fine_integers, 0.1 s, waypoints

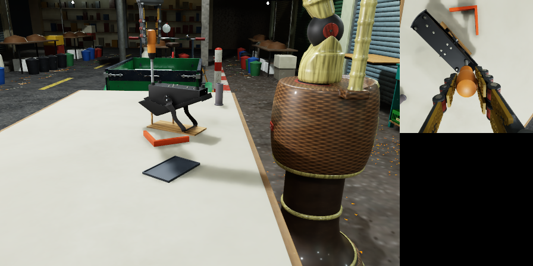R 681 10 348, 0 0 -100, 91 41 0, 36. Base. Camera 456 1288 400, 3 -95 -31, -100 -3 1
68118,955,34839,-17059,-26376,-76,3607,0,0,0

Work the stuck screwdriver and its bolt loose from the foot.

68117,1105,34633,-16987,-26383,2,2042,-3,-85,2
